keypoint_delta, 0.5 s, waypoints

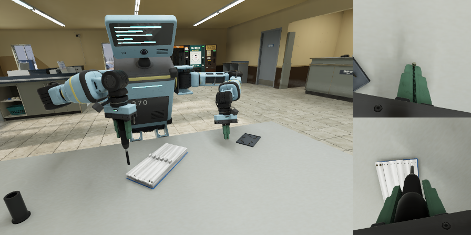R -214 270 606, 0 100 0, -93 0 36, 34. L 250 408 838, 3 96 -29, -100 0 -9, 2. Base. Camera 474, -1 32 95, 100 4 0

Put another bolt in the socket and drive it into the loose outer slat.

R500499500469500512532500488 L472503480452486484440486464
